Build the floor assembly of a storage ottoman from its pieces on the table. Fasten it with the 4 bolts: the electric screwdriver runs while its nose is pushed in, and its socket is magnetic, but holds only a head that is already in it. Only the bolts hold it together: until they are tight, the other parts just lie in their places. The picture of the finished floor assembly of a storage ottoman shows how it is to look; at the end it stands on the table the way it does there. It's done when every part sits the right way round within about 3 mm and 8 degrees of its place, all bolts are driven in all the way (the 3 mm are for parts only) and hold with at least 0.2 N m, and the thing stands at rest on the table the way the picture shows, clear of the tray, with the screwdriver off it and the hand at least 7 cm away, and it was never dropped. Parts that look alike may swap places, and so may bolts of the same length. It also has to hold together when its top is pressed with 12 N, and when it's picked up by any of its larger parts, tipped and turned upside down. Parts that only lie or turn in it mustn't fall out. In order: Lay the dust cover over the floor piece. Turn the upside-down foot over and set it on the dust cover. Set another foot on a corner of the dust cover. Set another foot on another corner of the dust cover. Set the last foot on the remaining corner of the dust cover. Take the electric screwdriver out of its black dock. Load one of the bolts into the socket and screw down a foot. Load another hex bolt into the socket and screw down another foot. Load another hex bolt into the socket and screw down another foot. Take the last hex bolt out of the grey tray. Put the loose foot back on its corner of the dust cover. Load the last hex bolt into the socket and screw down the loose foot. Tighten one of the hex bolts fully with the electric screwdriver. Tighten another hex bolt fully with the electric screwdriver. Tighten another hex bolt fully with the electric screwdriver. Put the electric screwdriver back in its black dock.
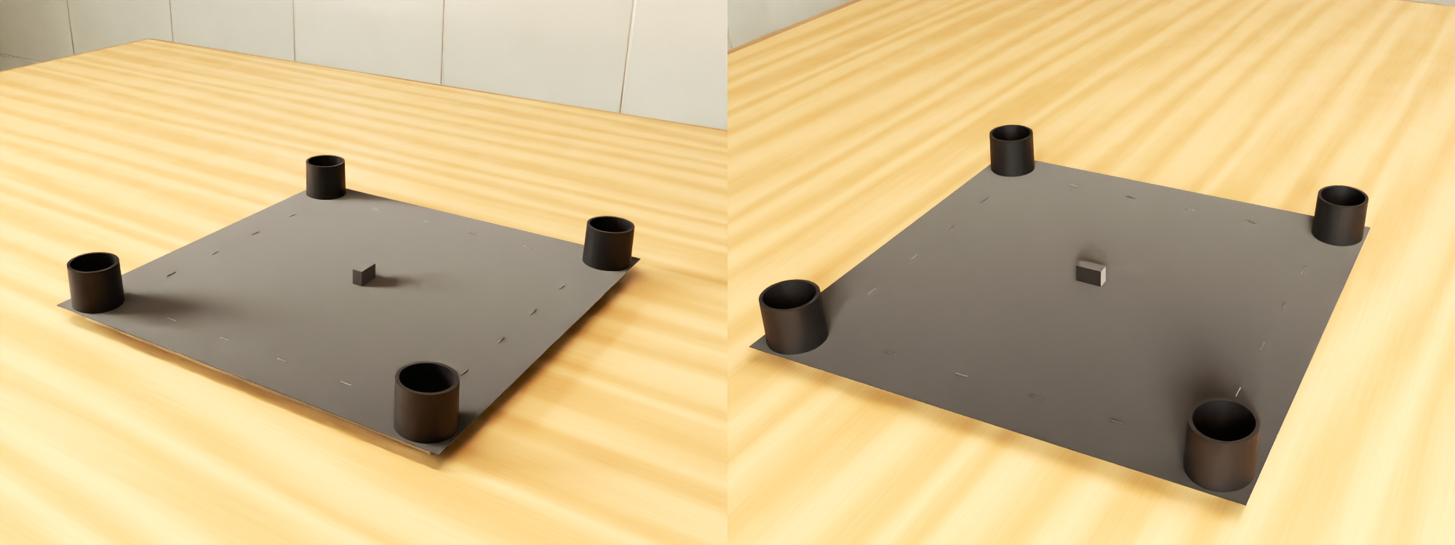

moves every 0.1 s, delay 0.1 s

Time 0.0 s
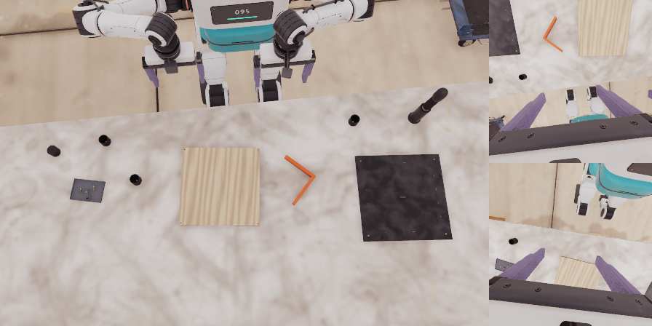C575 R446772388500600500600500509128e387740421 L522764384500600500400500490128e574730426

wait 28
L499500500 B500500497
R496500502500501500500 L496500499500501500500 B500500485
R488500505500503500500e490500509 L488500496500503500500 B500500468
R480500509500506500500 L478500495500506500500 B500500452
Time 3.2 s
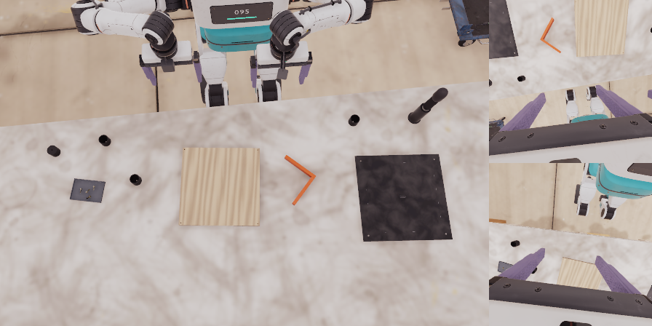C575 R442772391500600500600500505128e385740423 L518764382500600500400500494128e572730424

R478500512500507500500e483500519 L475500496500507500500 B500500442
R482500512500505500500 L479500497500505500500 B500500437
R489499509500503500500e492500514 L486500499499503500500 B500500437
B500500443
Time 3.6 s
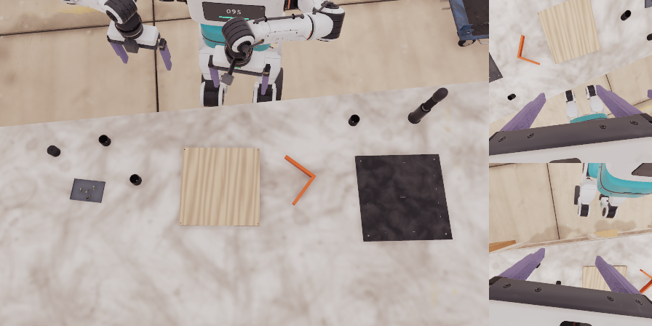C575 R417772407500600500598500479128e370740449 L489763379500600501402500520128e551730411

R503500498 L504500500500500500500 B500500454
R509500492500497500500 L513500499500497500500 B500500469
R514500485500495500500e508499481 L521500497500495500500 B500500486
R517500482500494500500 L525500497500494501500
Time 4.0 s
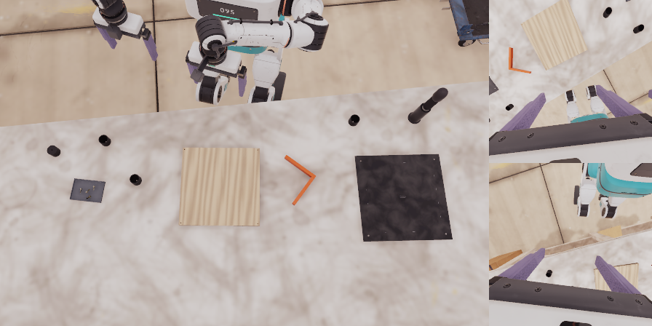C575 R409772415500600499595499469128e366739467 L478764380501600500405501530128e540730403

R516500484500494500500 L522500498500494501500
R511499490500496500500e507500487 L514500500500496500500
R504500496 L505500501
R501501499 L502500500
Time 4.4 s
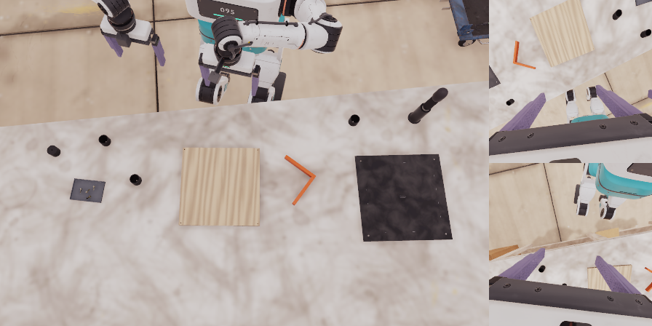C575 R415772409500600500597500476128e370739459 L486763379500600500403500524128e549731402

hold
hold
hold
hold
hold
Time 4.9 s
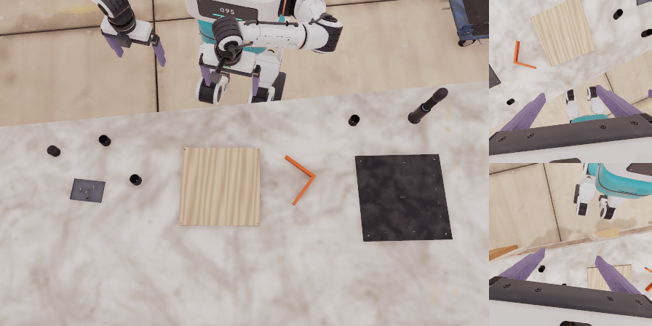C575 R415772409500600500597500476128e370739459 L486763379500600500403500524128e549731402

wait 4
L500501499500500501500
L499503497500500502500
L499505494501500503500
L498506491501500504500
L497508489501500506500
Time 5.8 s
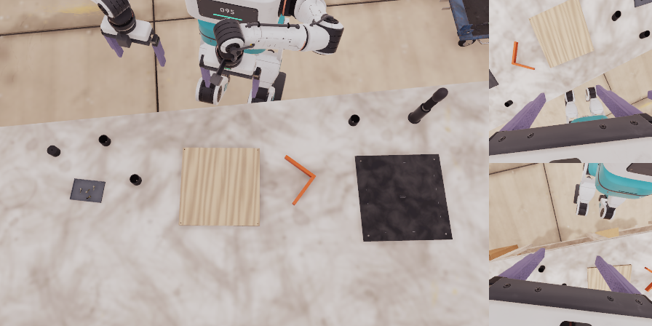C575 R415772409501600500597499476128e370739459 L486765378498600500403498524128e550732401

L497510487501500507500e509515491
L497512485501499508500
L497513482501499510500
L498514479501499511500e515521490
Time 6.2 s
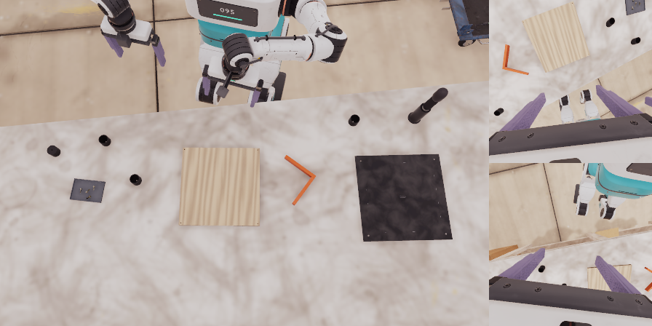C575 R415772409501600500597499476128e370739459 L484769372487599502403487523128e554737398

L499517476501498511500
L499519474500497512500e518527490
L501519472499496513500
L505520469499495513500e522531494
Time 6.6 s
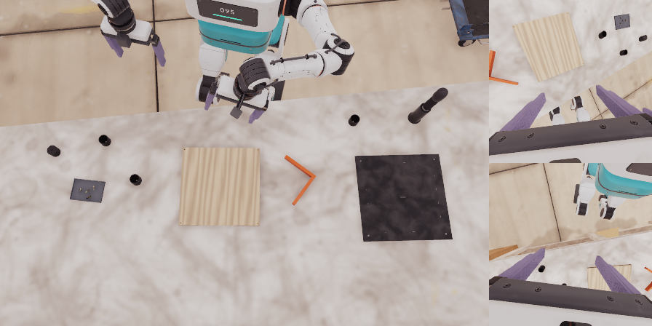C575 R415772409501600500597499476128e370739459 L483776362471596503407471520128e561748393

L508522466498494513500
L512524463497492513500e525534499
L517525461496491513500
L523527460495490512500e528536505
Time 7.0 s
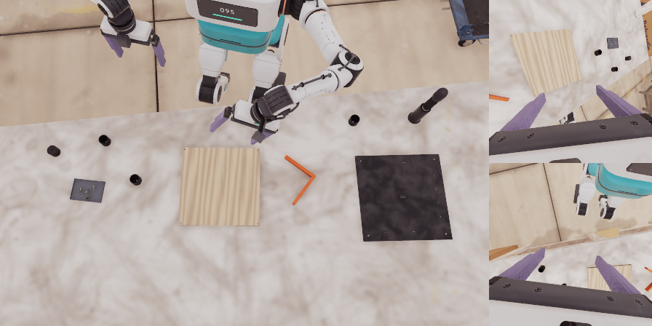C575 R415772409501600500597499476128e370739459 L487786347452588496413453513128e571762392

L529527458494489511500
L536529458492488510500e531535513
L544530458490486508500
L552530460489485506500e532530522
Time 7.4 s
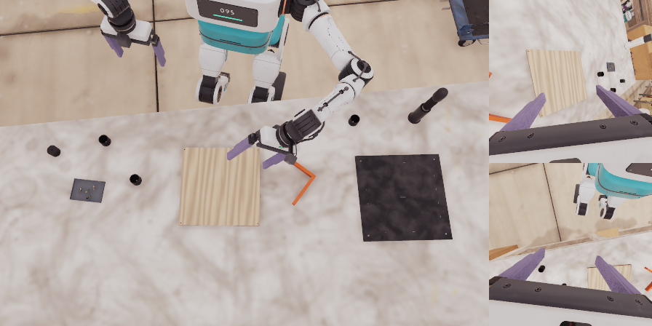C575 R415772409501600500597499476128e370740459 L499798329440577480421439504128e584777395

L561529461488485503500
L572526456482485498500e531520528
L578512445471487489500
L576491439462490480500
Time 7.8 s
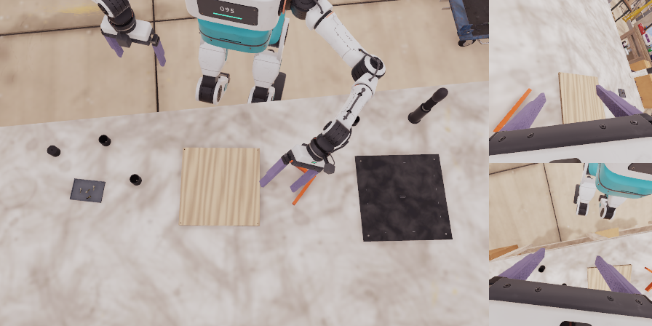C575 R415773409500600500597500476128e370739459 L526811310444567452423436500128e598788406

L571474443459494473500
L566465454459497468500
L561459465460499465500e512496513
L552454475462500463500
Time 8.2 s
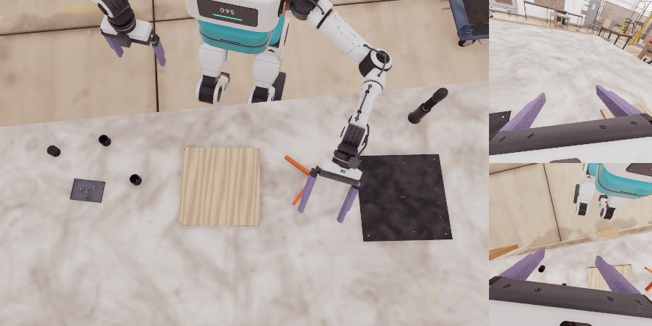C575 R415772409501600500597499476128e370739459 L557803286470542414405475520128e604790413

L541453484466501462500
L530457493470503462500e506496508
L519464500472505461500
L509471505475507460500
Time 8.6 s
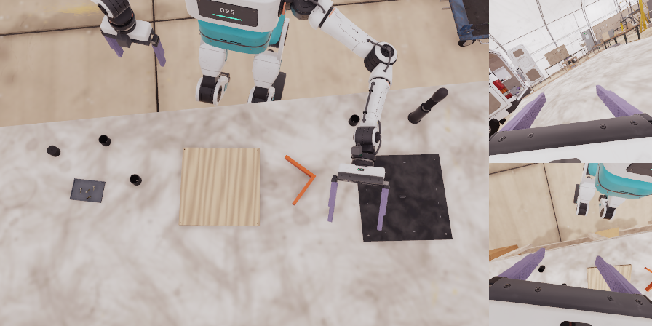C575 R415772409501600500597499476128e370739459 L576783279481506402411541520128e608788418

L501478508478507460500
L497477509480507462500e502499502
L494478507482507465500
L494482506484506465500
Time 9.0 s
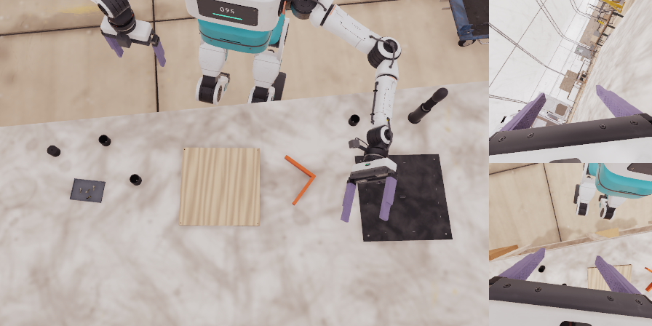C575 R415773409500600500597500476128e370739459 L578772282468487406453588505128e610786420

L495488506486505466500e498499496
L498497505489505466500
L501508504492504467500e497499496
L505513504494504468500
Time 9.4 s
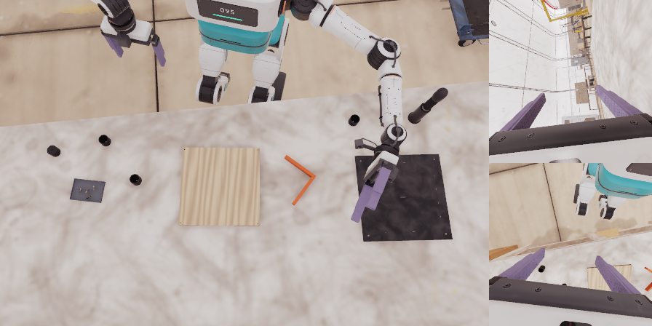C575 R415772409501600500597499476128e370739459 L576768285453489413503599486128e610785419

L510522503497503468500e498498497
L514525502499502469500
L518528503501502471500e498498497
Re501501500 L523530505503502472500
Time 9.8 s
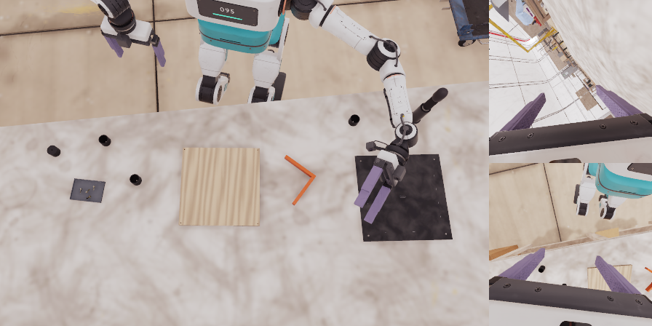C575 R415773409500600500597500476128e370739459 L579776286448509415548585479128e609784418

L527533505506501473500
L531532506507500475500
L534530508507500477500e499496498
L536530510509499478500
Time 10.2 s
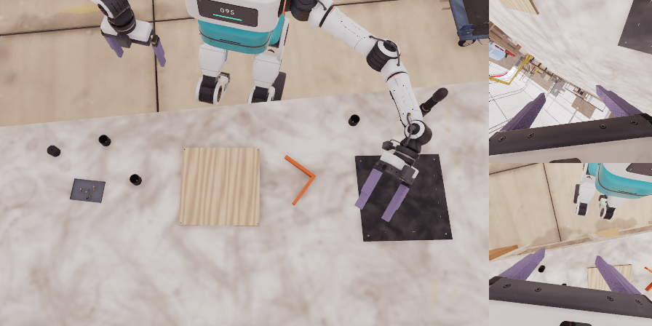C575 R415772409501600500597499476128e370739459 L591790289455535418578560483128e608782417

L536529511510499480500e498498497
Re499497500 L536525513510498482500
L535524514510498483500e498499498
Re498498500 L534520515509498485500
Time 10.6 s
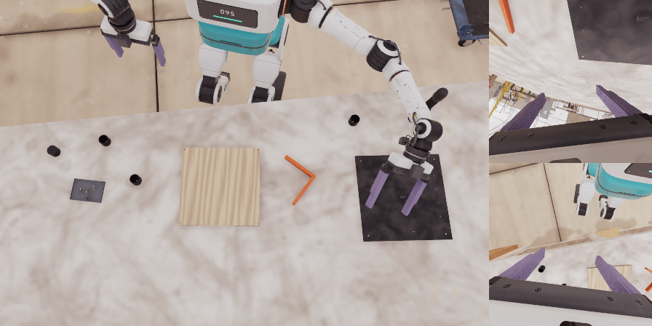C575 R415772409500600500597500476128e371740459 L607802294470558424593535490128e608780416

L533521516510498487500e498502497
Re498497500 L530514516509498488500
L527516516509498490500e498502497
Re499496501 L524511515508498491500
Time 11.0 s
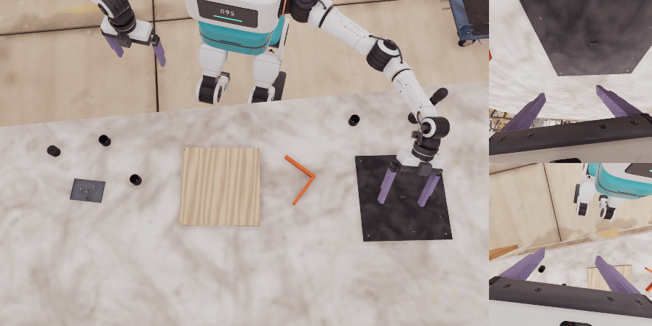C575 R415772408501600500597499476128e371740458 L623811301487573433599514497128e607780415

L522512514508498492500e498502498
Re498497500 L518506512506498494500
L515507510505498495500e498503498
Re499497500 L511504508504499496500
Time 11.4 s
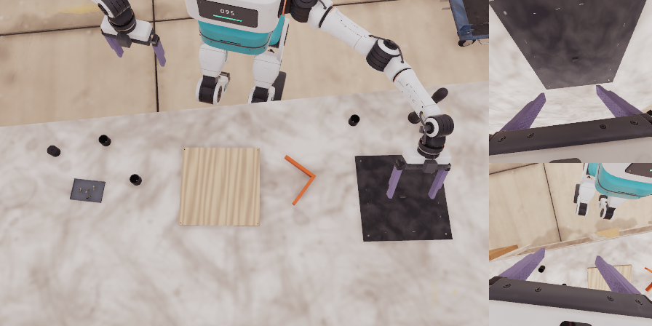C575 R415773409500600500597500476128e370740459 L631815307496580441600505500128e607779415

L508505507503499497500e499503498
Re499497500 L505500503501499498500
Le499502498
L500499500e498501498
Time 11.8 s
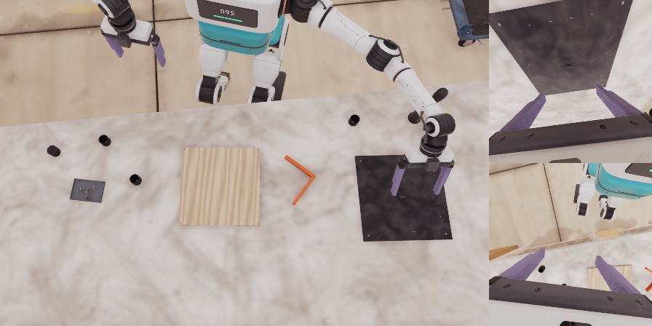C575 R415772408500600500597500476128e370739459 L635816309501583444600500502128e607779415

L500502501501500500500
hold
hold
hold
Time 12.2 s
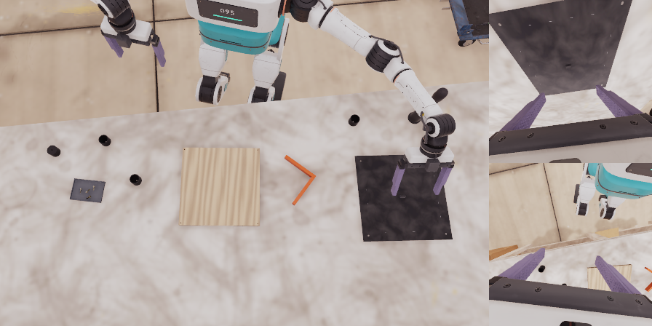C575 R415772409501600500597499476128e370740459 L635817310501583445600500502128e607780415

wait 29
L500501501500500500470
L500505502
L500510504500500500460
L500518508500500500460
